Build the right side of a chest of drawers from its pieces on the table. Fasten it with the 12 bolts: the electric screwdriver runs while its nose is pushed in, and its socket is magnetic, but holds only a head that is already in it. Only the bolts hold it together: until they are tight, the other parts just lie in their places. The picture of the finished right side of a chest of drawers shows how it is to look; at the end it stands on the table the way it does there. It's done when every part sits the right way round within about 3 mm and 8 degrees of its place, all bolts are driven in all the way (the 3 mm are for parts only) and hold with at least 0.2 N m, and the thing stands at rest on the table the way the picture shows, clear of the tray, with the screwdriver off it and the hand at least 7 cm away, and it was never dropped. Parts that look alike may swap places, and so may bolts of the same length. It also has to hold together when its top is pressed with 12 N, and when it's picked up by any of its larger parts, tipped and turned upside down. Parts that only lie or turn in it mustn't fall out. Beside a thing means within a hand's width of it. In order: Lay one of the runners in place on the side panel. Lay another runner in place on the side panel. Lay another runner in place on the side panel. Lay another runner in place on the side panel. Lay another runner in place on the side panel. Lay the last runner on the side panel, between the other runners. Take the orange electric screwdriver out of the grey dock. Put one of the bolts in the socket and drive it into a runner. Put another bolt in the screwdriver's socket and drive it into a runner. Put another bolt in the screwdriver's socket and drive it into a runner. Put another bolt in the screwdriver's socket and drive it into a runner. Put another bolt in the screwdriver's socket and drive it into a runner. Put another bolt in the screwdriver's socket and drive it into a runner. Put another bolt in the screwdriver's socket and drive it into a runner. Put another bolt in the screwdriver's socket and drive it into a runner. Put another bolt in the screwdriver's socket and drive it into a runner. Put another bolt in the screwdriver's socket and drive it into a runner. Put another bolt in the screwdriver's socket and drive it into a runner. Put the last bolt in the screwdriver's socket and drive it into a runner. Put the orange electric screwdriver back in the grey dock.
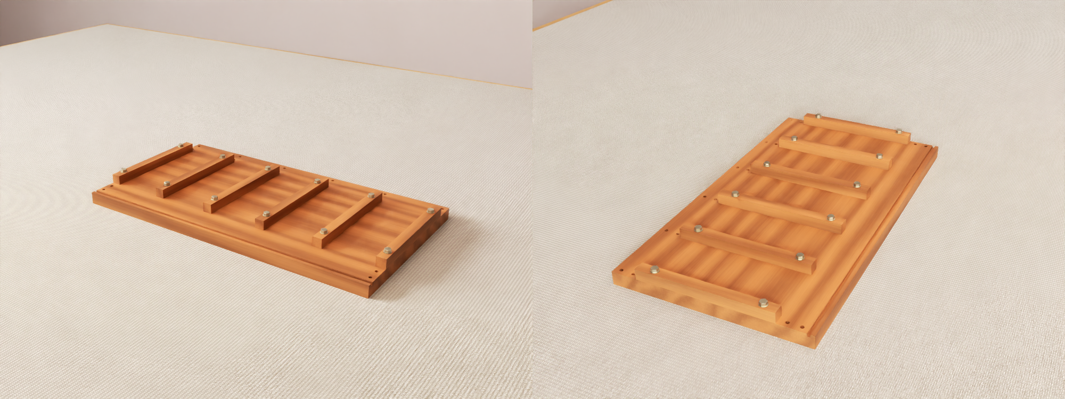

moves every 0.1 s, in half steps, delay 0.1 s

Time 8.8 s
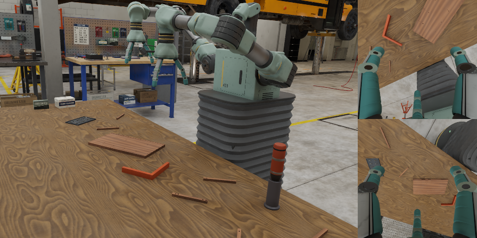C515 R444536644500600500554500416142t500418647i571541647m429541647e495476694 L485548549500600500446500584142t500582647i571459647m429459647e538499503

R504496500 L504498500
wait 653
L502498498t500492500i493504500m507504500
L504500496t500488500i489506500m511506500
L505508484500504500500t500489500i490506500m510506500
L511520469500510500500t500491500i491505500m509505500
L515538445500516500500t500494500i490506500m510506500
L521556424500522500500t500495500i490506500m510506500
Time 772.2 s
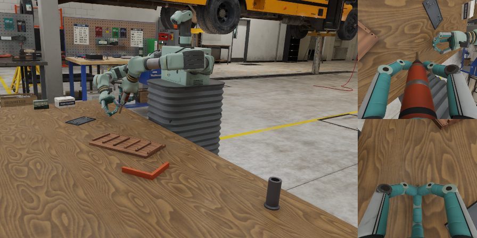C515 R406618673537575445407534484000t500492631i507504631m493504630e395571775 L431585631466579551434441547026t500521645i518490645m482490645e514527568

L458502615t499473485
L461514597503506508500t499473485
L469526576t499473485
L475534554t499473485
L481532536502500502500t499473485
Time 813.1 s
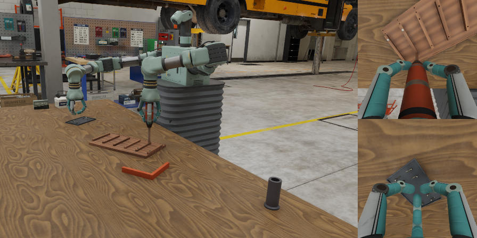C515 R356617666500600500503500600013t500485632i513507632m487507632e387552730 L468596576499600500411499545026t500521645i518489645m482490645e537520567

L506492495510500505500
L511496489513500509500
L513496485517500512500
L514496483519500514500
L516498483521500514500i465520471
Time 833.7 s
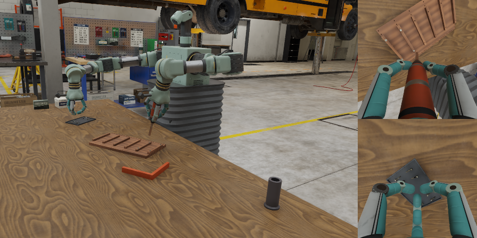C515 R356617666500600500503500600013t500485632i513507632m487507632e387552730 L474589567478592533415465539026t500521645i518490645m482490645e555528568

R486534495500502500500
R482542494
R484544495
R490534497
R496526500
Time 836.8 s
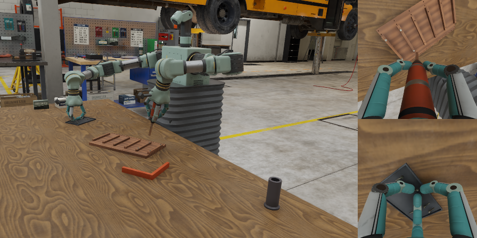C515 R354627669500600500504500600014t500485632i513508632m487508633e388558731 L474589567478592533415465539026t500521645i518490645m482490645e555528568

R506476499500542500500
R510478497500572500500
R513484493500598500500
R515490491500612500500
R515492491500616500500
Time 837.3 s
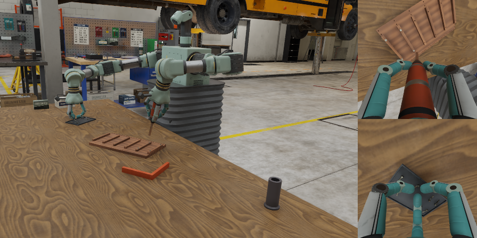C515 R355623668500600501534500594014t500485632i513508633m487508633e388557731 L474589567478592533415465539026t500521645i518490645m482490645e555528568

R515492493500612500500
R512492495500588500500
R510494499500560500500
R506496501500532500500 Li464520470
hold
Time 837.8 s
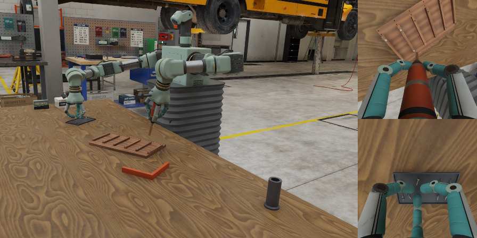C515 R357622666500600501585500553014t500485632i513508633m487508633e388559730 L474589567478592533415465539026t500521645i518490645m482490645e555528568

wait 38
Li465521470
hold
hold
hold
hold
hold
hold
hold
hold
hold
hold
hold
hold
hold
hold
hold
hold
hold
hold
hold
hold
hold
hold
Li464520470
hold
hold
hold
hold
hold
hold
hold
hold
hold
hold
hold
hold
hold
hold
hold
hold
hold
hold
hold
hold
hold
hold
hold
hold
hold
hold
hold
hold
hold
hold
Lm539516468
hold
hold
hold
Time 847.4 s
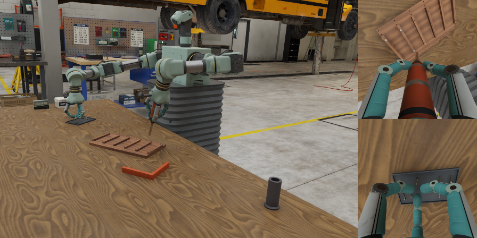C515 R357622666500600501588499547014t500485632i513508633m487508633e388559730 L474589567478592533415465539026t500521645i518490645m482489645e555528568

R500500502498504500500
R500504504498510500500
R498512504500522500500
R498522504500534502500e509528489
R498526502500534502500
R500526502500526500500
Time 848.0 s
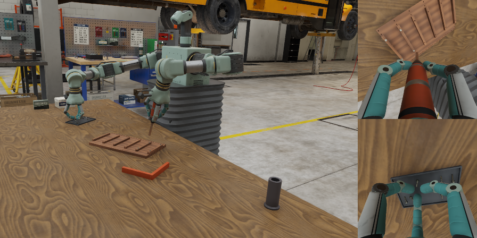C515 R356624666500600500592500539014t500485632i513508633m487508633e389561729 L474589567478592533415465539026t500521645i518490645m482489645e555528568

R500520504500514500500
R502514504
R502510504
hold
R502506504
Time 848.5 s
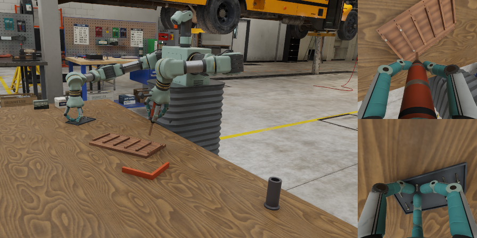C515 R356628666500600500596500528014t500485632i513507632m488507632e390564729 L474589567477592533415465539026t500521645i518490645m482489645e555529568

hold
Rt500501500i499499500m501499500
Ri498499499m501499499
Rt500503499i496498498m504497498
Rt500505497i494496496m506496496
Rt500504498i494497497
Rt500503499m504498498
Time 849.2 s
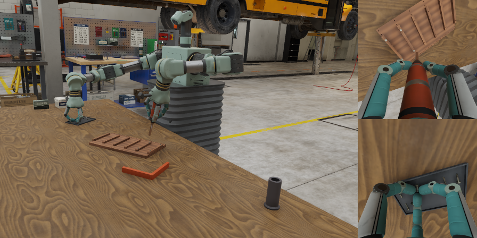C515 R356628666500600500596500528006t500488630i509505630m491505630e390565729 L474589567478592533415465539026t500521645i518490645m482489645e555529568

Ri497498499m503499499
Rt500500501i498499500m502500500
Ri499500501m501500501
Rt500500501i499500500
hold
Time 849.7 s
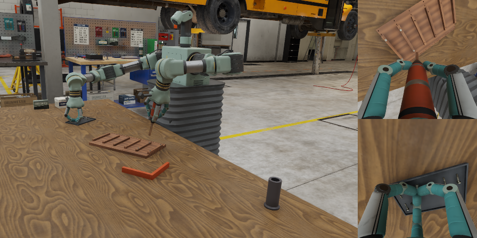C515 R356628666500600500596500528001t500490630i507504630m493503629e390565729 L474589567477592533415465539026t500521645i518490645m482489645e555529568

Rt500501501m502500500
hold
Ri498499500
hold
hold
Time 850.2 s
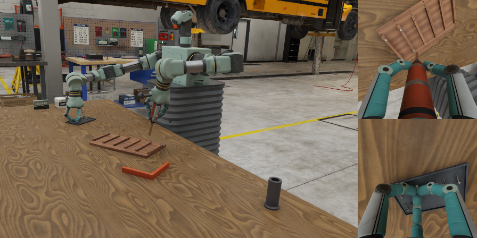C515 R356628666500600500596500528001t500491630i507504630m493504630e390565729 L474589567477592533415465539026t500521645i518490645m482489645e555529568

Rt500501500
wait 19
R502500504 L502496502
R504496502
R504484502 L500496504
R506470505498496500500 L493494513500500502500
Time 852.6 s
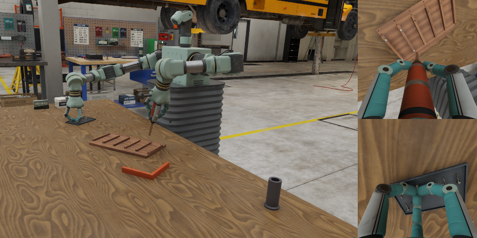C515 R356628666500600500596500528001t500491631i507504631m493503630e390564729 L474589567477592533415465539026t500521645i518490645m482489645e555529568

R508450505496488500500i497499499m503499499 L481492534502504504500e484492499
R517442508492472497500t500502500 L467490559503508506500
R533448509486446495500 L452488586503512508500
R547462512481422492500 L441488603505514510500
R559478513474400494500t500502499i497498498m504498498 L434488615505514512500
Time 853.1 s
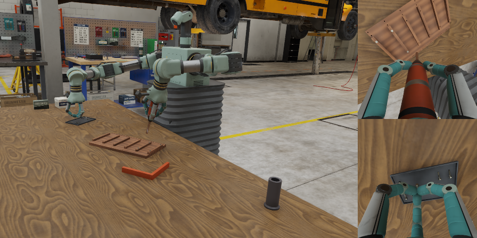C515 R358621666501600497592500539000t500491631i507504632m493504631e388561733 L470589574476591535417462541026t500521645i518490645m482489645e553528568

R565490514470388495500 L431488619507514515500
R569496514466382499500i496498498 L429488620507514515500e434490492
R571498512464382503500e504520565 L429488620507516515500
R571496512459382506500 L429486620507516515500m538517469
R571498514457384510500t500503499 L429488620507516515500e416494499
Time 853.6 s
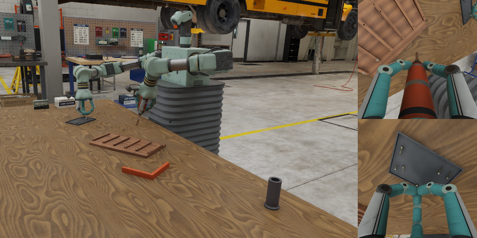C515 R371618668511598482543511590000t500491632i507504632m493504632e387562746 L456587596472587541425454547026t500521645i518490645m482489645e542526567

R571496514455386514500 L429488620507514517500
R571496514452388520500 L431488622507514517500
R573498512450388524500 L431488622507514517500
R573498512445390527500 L429488622507514517500e394496515
R571498512443392529500i496497497 L427488622507514517500
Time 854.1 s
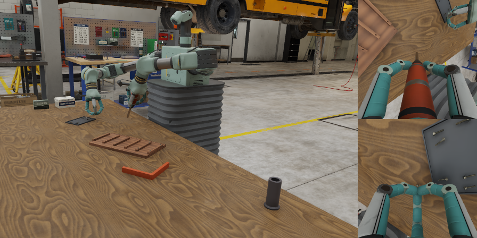C515 R385618670521592466468539586000t500492632i507504632m493504632e389566759 L442586619468582547435445553026t500521645i518490645m482490645e526526567

R571498512443394533500e519528554 L427490620505514516500
R571500512441398537500 L432492617505512516500
R569500512440404539500 L436498609505512514500
R563498512442414539500 L446508594503508512500
R553496511451428534500 L455520576503506508500e421512531
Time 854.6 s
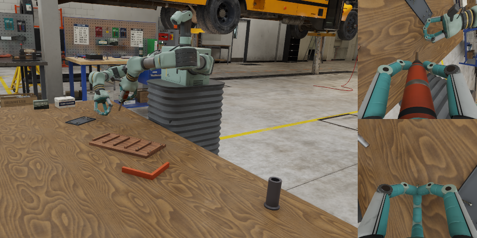C515 R399618672531581451416547525000t500492632i507504632m493504632e393570770 L428585643465577553446437556026t500521645i518490645m482490645e505526571

R536498507466450525500 L467530557
R522496504479470514500 L476534542
R512498501 L486530527
L490520517
hold
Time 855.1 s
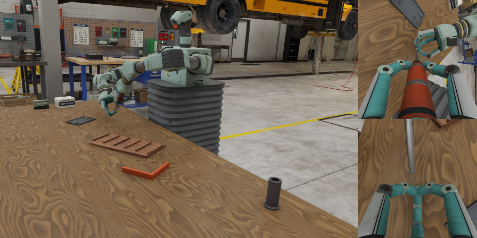C515 R406618673536575445407534485000t500492632i507504632m493504632e395573775 L421590654464575555450434556026t500521645i518490645m482489645e493528577

hold
L502498502
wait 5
L504496500
hold
hold
hold
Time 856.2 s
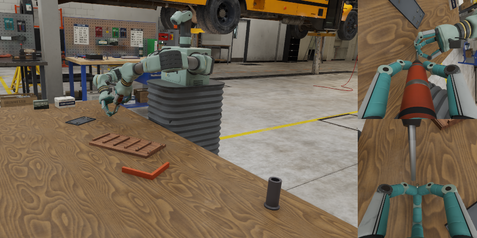C515 R406618673537574444407534484000t500492632i507504632m493504632e395573775 L419592656464575555450434556026t500521645i518490645m482489645e491529577

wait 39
L502496500
L500496500
L496498502
L492498501
L490500503
L492500503
R502496500 L494500503
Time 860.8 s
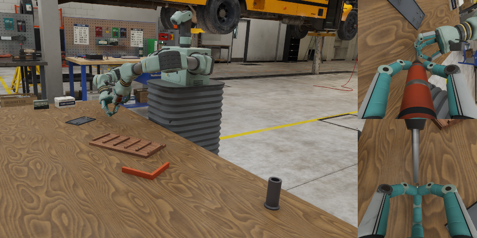C515 R406618673537574444407534484000t500492632i507504632m493504632e395573775 L418593656464575555450434556026t500521645i518490645m482489645e490529578

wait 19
Li464519470
hold
hold
hold
hold
hold
hold
hold
hold
Li464520470
hold
L502500502
L500504502
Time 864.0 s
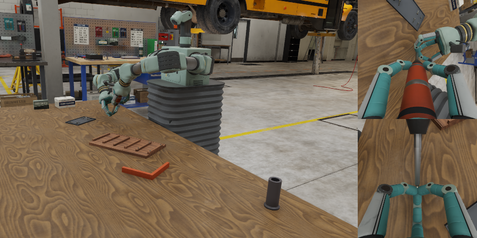C515 R406618673537574444407534484000t500492632i507504632m493504632e395573775 L417593656464575555450434556026t500521645i518490645m482489645e489530578

L500504504
hold
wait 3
L502496500
L502494498
L504492498
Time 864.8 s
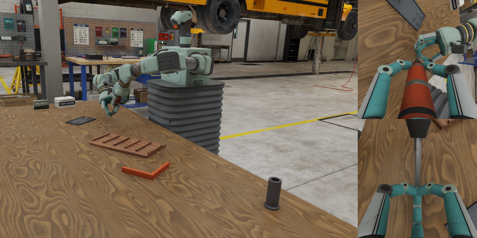C515 R406618673537574444407534484000t500492632i506504632m493504632e395573775 L416594656464575555450434556026t500521645i518490645m482489645e488531579

L504490496
L506488497
hold
Rm504498498 Lm538518469
hold
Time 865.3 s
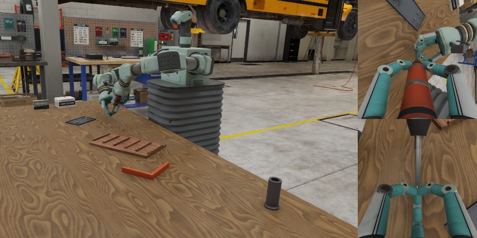C515 R406618673537574444407534484000t500492632i507504632m494504632e395573775 L417593656464575555450434556026t500521645i518490645m482489645e489530578

hold
Rt500503498
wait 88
Rt500502499i497498498m503498498
Rt500501500i499499500m501500500
R502498502t500497500i503502500m497502500
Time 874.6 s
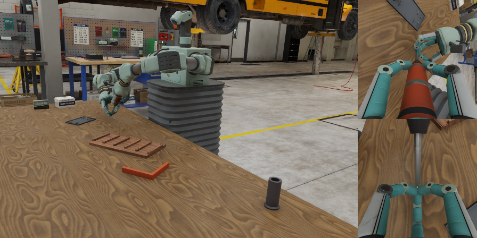C515 R406618673537574444407534484000t500492632i507504632m494503632e395573775 L417593656464575555450434556026t500521645i518490645m482490645e489530578

Rt500493500i506504500m494504500 L504494500
Rm494503500 L504490498
Ri504502500 L509484491
L514476481498500500500
L520472460496498496500
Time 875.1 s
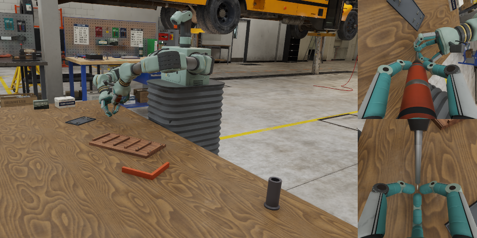C515 R406618673537574444407534484013t500485632i512507632m488507632e395573776 L417592656464575555450434556026t500521645i518490645m482490645e489530578

R504498500 L528470436493496491500
L534474409487492485500
R502500502 L538476387484488481500
R496504504502502500500 L541478373480486476500
R485508507506508499500 L542480367478484474500e553454489
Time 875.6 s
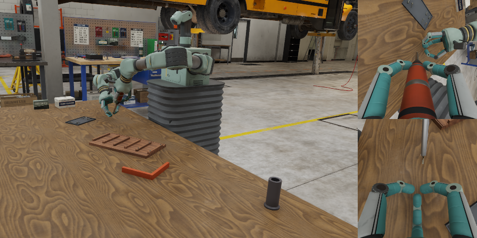C515 R406618673537574444407534484014t500485632i513507632m487507632e395573776 L422588643467580550444441558026t500521645i518490645m482490645e498525574

R467510505517520493500 L544482365476484474500
R448506499531536489500 L544484363476482474500
R427498488546554484500 L544484363476482476500
R410490476558570481500 L542484361476482476500
R398484469564584481500 L544484361476482476500
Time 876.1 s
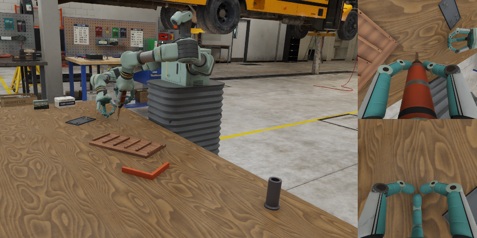C515 R399620674533580449408539503014t500485632i513507632m487507632e394571773 L430586616476591534429460558026t500521645i518490645m482490645e509517572

R391478466566594484500 L544484361474482476500e520464504
R388476468563600489500 L544484361474480478500
R386474468561602493500 L544484363474480480500
R386476468556604499500 L544486363474480480500
R388478468554604505500 L543488369474482480500e504492502
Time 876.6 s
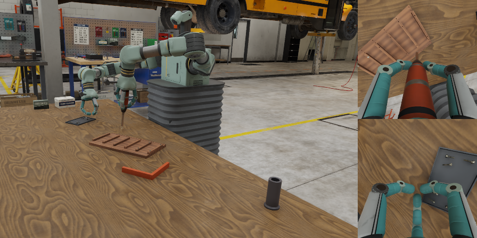C515 R377617668518594471435533569014t500485632i513507632m487507632e387561753 L438584588487598517418480553026t500521645i518490645m482490645e515511572

R394484469547600510500 L538496383475484482500
R406492472541588514500 L530506404479486486500
R429502480529568513500 L522522436485490491500
R453508488519548510500 L513530465
R474510496 L507528487494498497500
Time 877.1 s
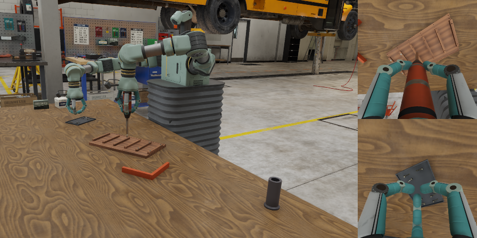C515 R357615662503600496491505599014t500485632i513507632m487507632e387552728 L445584566497600502411496546026t500521645i518490645m482490645e516510572

R490508499506512505500 L502516498
R498504502502504502500
hold
hold
hold
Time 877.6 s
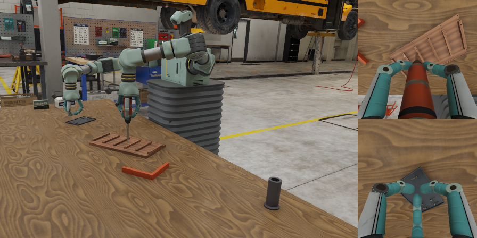C515 R353617661500600500503500600014t500485632i513507632m487507632e389552723 L446589564498600500411498545026t500521645i518490645m482490645e516512571

hold
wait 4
R502496504
hold
hold
hold
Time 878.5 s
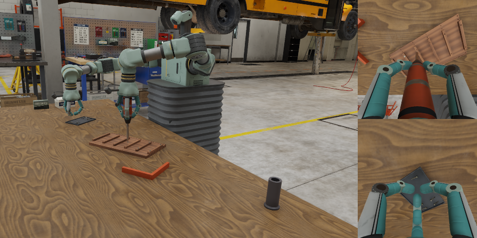C515 R353617661500600500503500600014t500485632i513507632m487507632e389552723 L446589564498600500411498545026t500521645i518490645m482490645e515512571

Li463519470
hold
hold
hold
hold
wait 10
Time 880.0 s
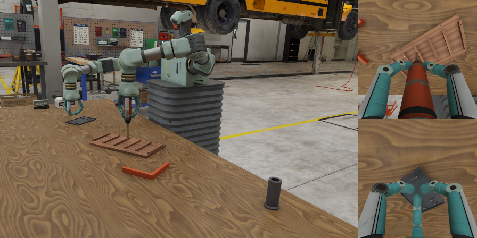C515 R353617661500600500503500600014t500485632i513507632m487507632e389552723 L446589564498600500411498545026t500521645i518490645m482490645e515512571

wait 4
L500496502
hold
L498500500
L496504500
L496506500
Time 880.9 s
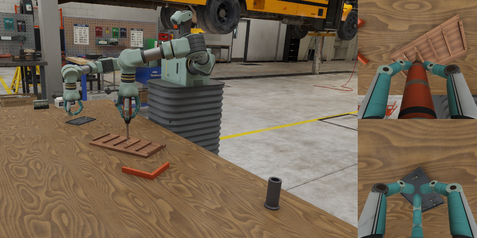C515 R353617661500600500503500600014t500485632i513507632m487507632e389552723 L445589563498600500411498545026t500521645i518490645m482490645e515513571

L496506500
Lm537518469
L500500502
L502498502
hold
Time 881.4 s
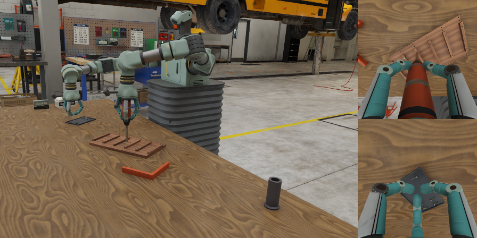C515 R353617661500600500503500600014t500485632i513507632m487507632e389552723 L445591563498600500411498545026t500521645i518490645m482490645e514514571

hold
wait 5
L502496504
L502500504
L502502504
L502502502
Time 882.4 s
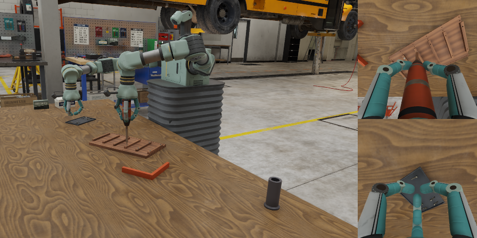C515 R353617661500600500503500600014t500485632i513507632m487507632e389552723 L445592563498600500411498545026t500521645i518490645m482490645e514514571

hold
hold
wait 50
L500498504
L500502504
L500506504
